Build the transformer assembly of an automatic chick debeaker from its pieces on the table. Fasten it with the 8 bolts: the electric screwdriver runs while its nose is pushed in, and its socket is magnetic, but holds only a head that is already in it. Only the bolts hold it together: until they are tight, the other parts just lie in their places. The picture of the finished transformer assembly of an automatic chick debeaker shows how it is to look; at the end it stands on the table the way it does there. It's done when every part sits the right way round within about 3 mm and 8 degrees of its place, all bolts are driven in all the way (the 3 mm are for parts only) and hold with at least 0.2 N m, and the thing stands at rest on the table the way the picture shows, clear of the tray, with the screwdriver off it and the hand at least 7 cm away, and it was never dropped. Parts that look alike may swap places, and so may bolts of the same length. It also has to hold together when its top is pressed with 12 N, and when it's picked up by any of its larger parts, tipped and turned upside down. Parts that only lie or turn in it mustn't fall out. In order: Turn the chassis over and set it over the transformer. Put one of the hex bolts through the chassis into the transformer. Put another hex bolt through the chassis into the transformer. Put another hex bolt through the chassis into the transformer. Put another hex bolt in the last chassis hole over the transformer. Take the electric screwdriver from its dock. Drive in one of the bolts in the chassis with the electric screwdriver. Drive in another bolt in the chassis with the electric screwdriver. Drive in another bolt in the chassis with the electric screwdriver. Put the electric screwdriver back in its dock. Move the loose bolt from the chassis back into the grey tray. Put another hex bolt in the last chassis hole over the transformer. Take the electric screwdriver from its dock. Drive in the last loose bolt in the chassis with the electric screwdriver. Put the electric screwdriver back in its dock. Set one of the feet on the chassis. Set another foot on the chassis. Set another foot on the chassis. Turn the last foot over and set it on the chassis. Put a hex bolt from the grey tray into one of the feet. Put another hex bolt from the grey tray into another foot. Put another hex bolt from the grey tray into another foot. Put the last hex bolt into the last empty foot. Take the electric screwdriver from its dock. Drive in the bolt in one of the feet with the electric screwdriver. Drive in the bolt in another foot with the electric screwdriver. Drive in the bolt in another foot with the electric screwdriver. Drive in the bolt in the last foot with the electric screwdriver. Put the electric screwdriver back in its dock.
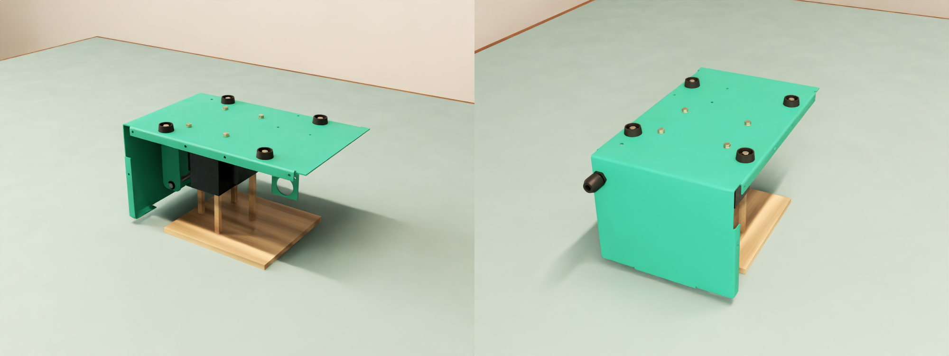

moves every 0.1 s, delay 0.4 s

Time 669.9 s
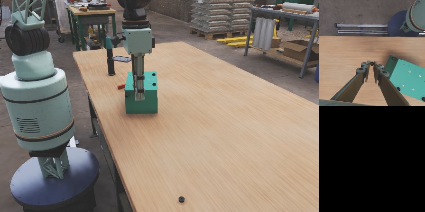C527 R481597466501600499472501596015e417422502

R485499544502494501500
R488507535502496501500
R492513524
R496516511
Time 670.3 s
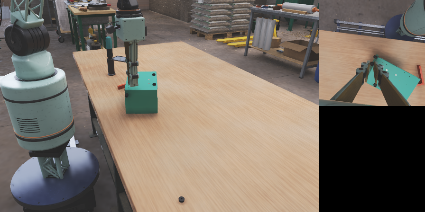C527 R473592488501600498460502592015e406413518

R498513503
hold
R500502500
hold
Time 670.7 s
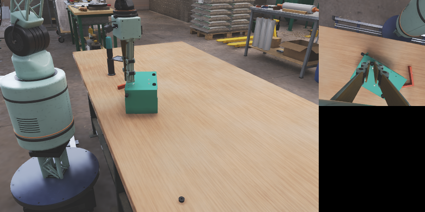C527 R469595499501600499457501590015e405412522

hold
hold
hold
hold
